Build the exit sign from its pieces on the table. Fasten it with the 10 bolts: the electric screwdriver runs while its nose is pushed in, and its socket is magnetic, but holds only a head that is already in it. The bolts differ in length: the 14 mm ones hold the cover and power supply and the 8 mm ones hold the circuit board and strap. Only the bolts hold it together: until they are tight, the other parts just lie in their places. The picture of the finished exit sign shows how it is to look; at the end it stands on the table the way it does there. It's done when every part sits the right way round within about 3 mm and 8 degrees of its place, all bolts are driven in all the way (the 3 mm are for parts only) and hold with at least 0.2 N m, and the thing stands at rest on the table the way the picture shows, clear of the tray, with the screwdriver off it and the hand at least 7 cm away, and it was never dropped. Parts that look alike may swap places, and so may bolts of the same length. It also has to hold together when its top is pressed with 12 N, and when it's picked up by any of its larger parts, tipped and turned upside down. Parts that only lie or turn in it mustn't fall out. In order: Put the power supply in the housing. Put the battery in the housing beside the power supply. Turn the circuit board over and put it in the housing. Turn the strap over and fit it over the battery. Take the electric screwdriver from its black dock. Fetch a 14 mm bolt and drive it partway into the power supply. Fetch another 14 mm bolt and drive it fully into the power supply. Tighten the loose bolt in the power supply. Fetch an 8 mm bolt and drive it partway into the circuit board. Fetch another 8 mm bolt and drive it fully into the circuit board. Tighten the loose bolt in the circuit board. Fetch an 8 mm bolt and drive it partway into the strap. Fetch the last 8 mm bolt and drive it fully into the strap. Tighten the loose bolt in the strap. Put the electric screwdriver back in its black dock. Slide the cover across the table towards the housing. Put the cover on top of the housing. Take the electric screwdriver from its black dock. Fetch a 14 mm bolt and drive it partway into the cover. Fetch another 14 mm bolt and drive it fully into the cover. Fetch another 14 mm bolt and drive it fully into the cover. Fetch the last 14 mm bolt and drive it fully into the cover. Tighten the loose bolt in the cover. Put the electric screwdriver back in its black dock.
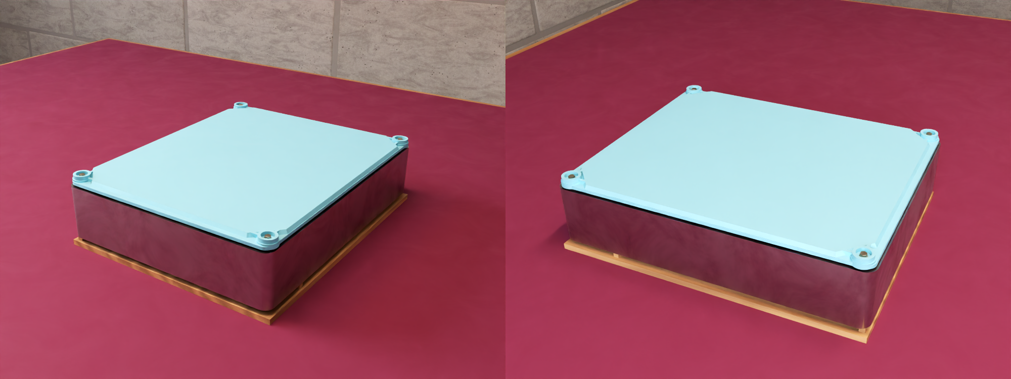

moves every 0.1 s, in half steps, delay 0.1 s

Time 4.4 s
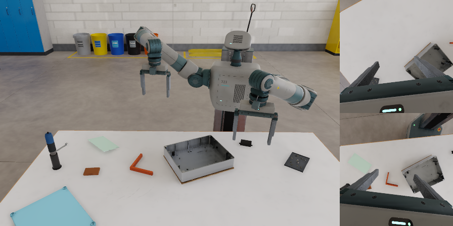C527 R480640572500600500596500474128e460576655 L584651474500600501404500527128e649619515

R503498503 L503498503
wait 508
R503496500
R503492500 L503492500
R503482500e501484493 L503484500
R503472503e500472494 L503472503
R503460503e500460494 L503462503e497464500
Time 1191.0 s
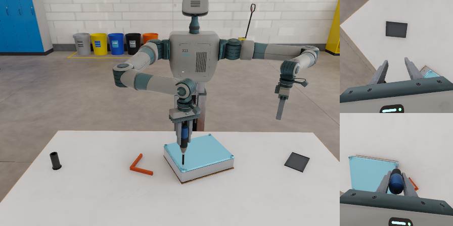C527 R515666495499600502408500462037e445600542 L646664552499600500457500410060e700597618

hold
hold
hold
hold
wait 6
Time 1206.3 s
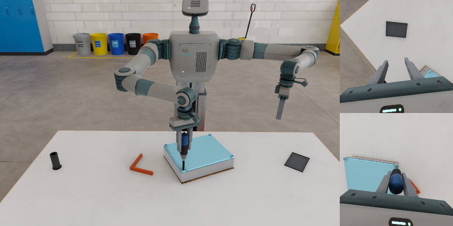C527 R515676494499600502408500462037e446606542 L646664552499600500457500410060e700597618

hold
hold
hold
R497508503
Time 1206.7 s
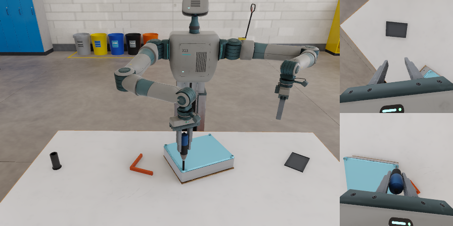C527 R515676494500600502408500461037e446606542 L646664552499600500457500410060e700597618

hold
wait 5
Re506526503
hold
hold
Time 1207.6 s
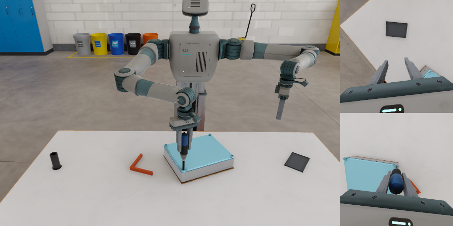C527 R515676494499600502408500461037e446606542 L646664552499600500457500410060e700597618

hold
R499506504
R499502504
R499498504
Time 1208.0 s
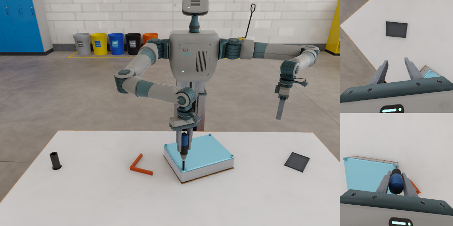C527 R515676494499600502408500462037e446608542 L646664552499600500457500410060e700597618

R497496503
R497494503
R497494503
R499492504
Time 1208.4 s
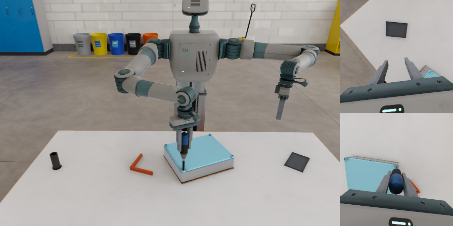C527 R515675494499600502408500461037e446608542 L646664552499600500457500410060e700597618

R497490503
R499484501
R499478501
R499470504
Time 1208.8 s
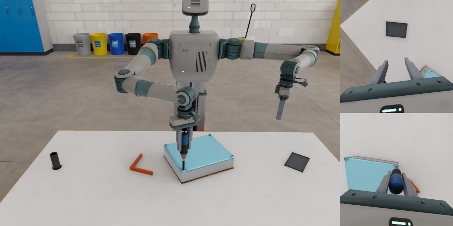C527 R515674494500600502408500461037e446608543 L646664552499600501457500410060e700597618

R499472507
R497472506
R496474507
R496476507
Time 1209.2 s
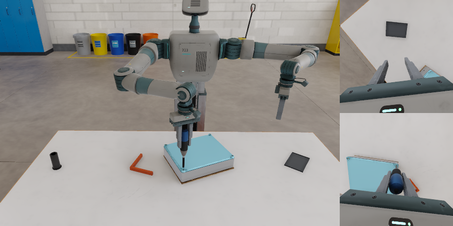C527 R515670494499600501408500461037e446605542 L646664552499600500457500410060e700597618

R496480507
R492482520
R482482538
R471484567
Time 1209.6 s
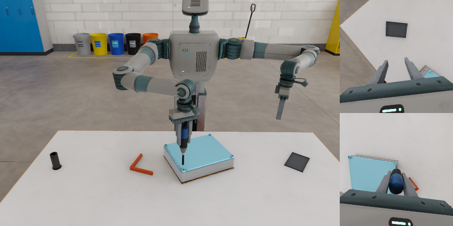C527 R514667496499600501408500462037e445604542 L646664552499600501457500410060e700597618

R461486594
R456492613
R453496622
R451498623
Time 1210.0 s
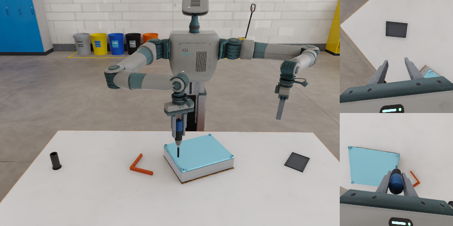C527 R508666511499600500408500461037e434604546 L646664552499600500457500410060e700597618

R450496622
R450496622503502500500
R450496619e432500543
R456498611
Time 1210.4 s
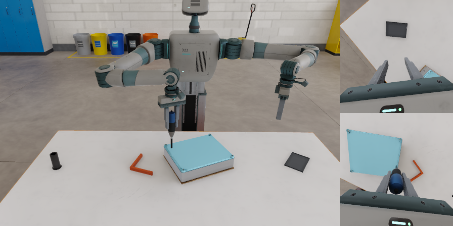C527 R500666531499600500408500462037e421605553 L646664552499600500457500410060e700597618

R461498596
R469498574
R479500550
R487502527
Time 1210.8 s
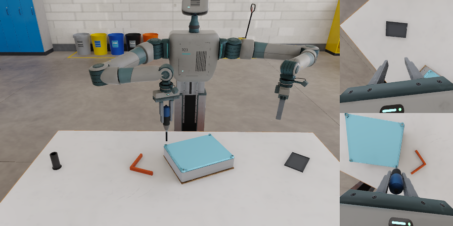C527 R494666546499600501407500462037e412605560 L646664552499600500457500410060e700597618

R494504514
hold
hold
hold
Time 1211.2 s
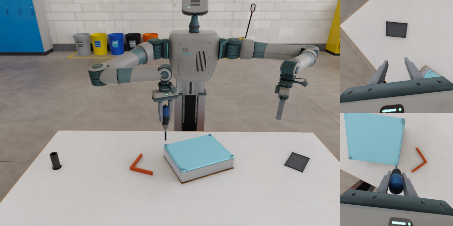C527 R493667548499600502407500462037e410606561 L646664552499600500457500410060e700597618

hold
hold
hold
hold
R499496501499500499500
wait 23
R499502501
R499506501
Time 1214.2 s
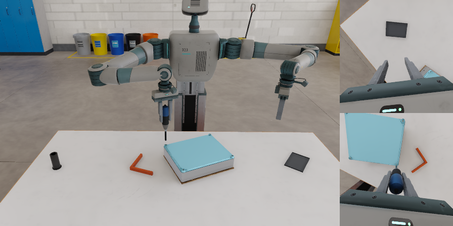C527 R493667548500600501407500462037e410606561 L646664552499600500457500410060e700597618

R500512500
R499514499
R499514499
R499514499
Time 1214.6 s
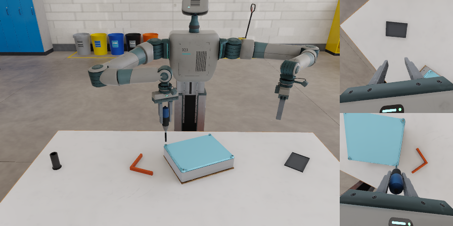C527 R493669548500600501407500462037e410608561 L646664552499600500457500410060e700597618

R500512500
R500510500
R499506501
R497504503
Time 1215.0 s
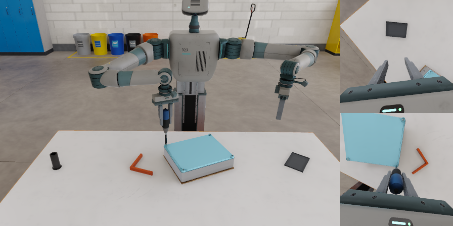C527 R493672547500600501407500462037e410609561 L646664552499600500457500410060e700597618

R497504503
hold
R499502501
R499500501
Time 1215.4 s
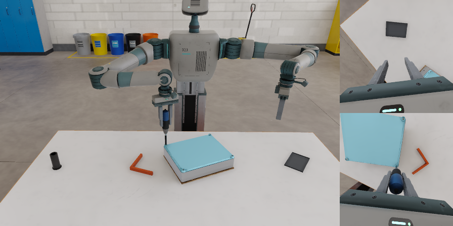C527 R493673547500600501407500462037e410610562 L646664552499600500457500410060e700597618

R499500501
hold
hold
hold
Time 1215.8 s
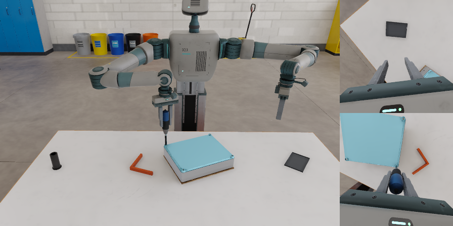C527 R493673547500600501407500462037e410610562 L646664552499600500457500410060e700597618

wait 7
R497500503
R499502504
R499504504
hold
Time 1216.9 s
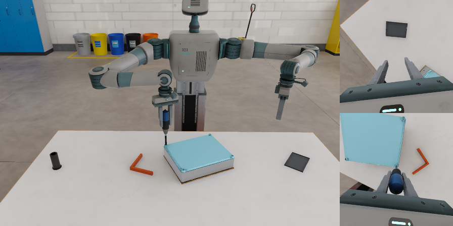C527 R493673547500600501407500462037e410610562 L646664552499600500457500410060e700597618

R499504501
R500504503
hold
R499504504
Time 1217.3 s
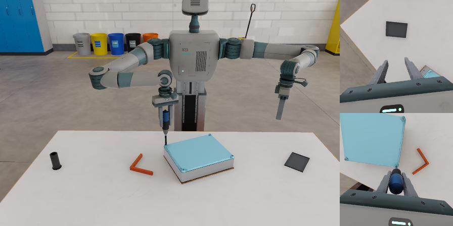C527 R493674547499600501407500462037e410611562 L646664552499600500457500410060e700597618

R497504503
hold
R496504501
R497504500
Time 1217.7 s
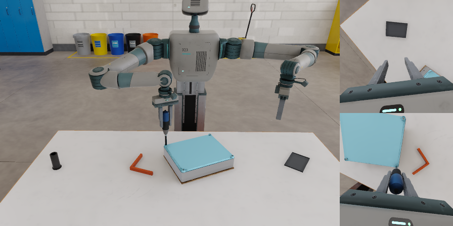C527 R493674547500600501407500462037e410611562 L646664552499600500457500410060e700597618

hold
R500504500
hold
R500504503
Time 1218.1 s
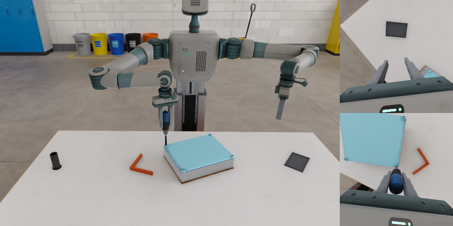C527 R493675547500600501407500462037e410611562 L646664552499600500457500410060e700597618

hold
R499504504
R497504503
hold
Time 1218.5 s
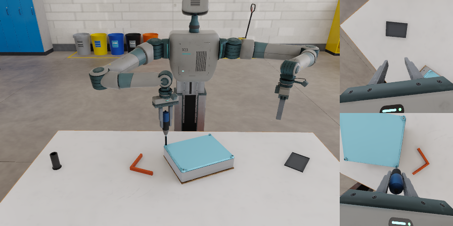C527 R493675547499600501407500462037e410611562 L646664552499600500457500410060e700597618

hold
R499504501
hold
hold
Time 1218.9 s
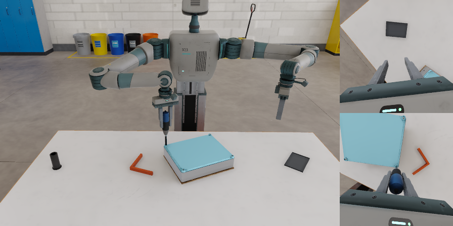C527 R493675547500600501407500462037e410611562 L646664552499600500457500410060e700597618

R497504503
hold
R497504503
hold
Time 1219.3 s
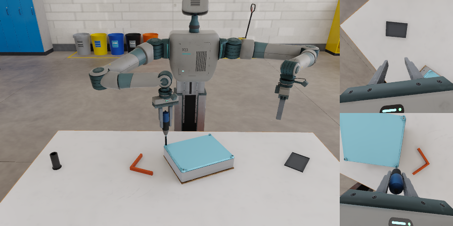C527 R493675547500600501407500462037e410612562 L646664552499600500457500410060e700597618

R499504501
R499506501
hold
hold
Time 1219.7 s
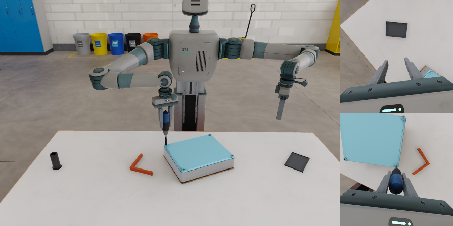C527 R493675547500600501407500462037e410612562 L646664552499600500457500410060e700597618

hold
hold
hold
hold
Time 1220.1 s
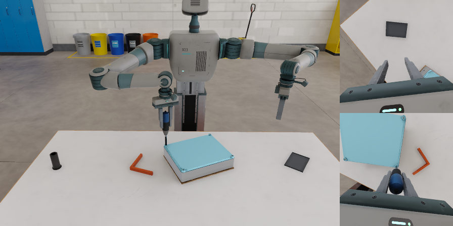C527 R493675547500600501407500462037e410612562 L646664552499600500457500410060e700597618

hold
R497504503
R497506503
hold
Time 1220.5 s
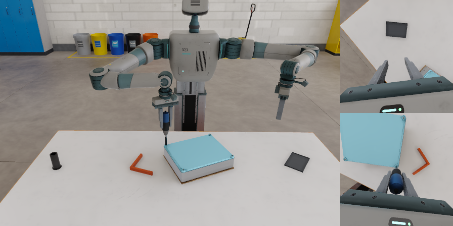C527 R493675547500600501407500462037e410612562 L646664552499600500457500410060e700597618

hold
hold
hold
hold
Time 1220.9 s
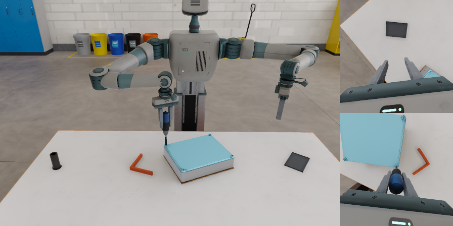C527 R493676547500600501407500462037e410612562 L646664552499600500457500410060e700597618

hold
hold
hold
hold
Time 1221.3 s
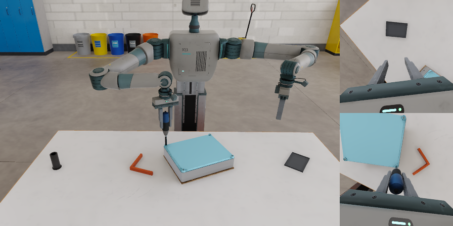C527 R493676547500600501407500462037e410612562 L646664552499600500457500410060e700597618

Re524628521
hold
hold
hold
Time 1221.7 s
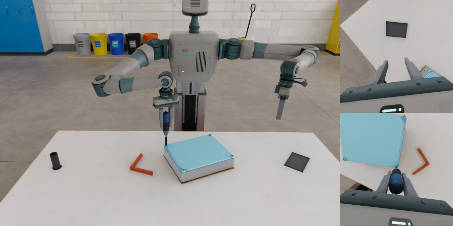C527 R494676547499600501408499462037e412622563 L646664552499600500457500410060e700597618

hold
hold
hold
hold
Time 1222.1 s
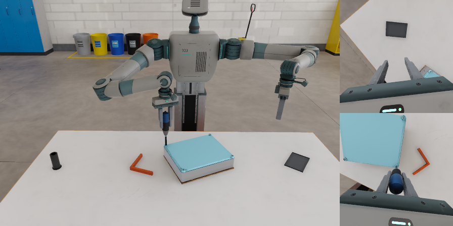C527 R493676547500600501407500462037e413628565 L646664552499600500457500410060e700597618

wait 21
R499502501
R499498501e500490497
R499494501e497480494
R497492503e494474494
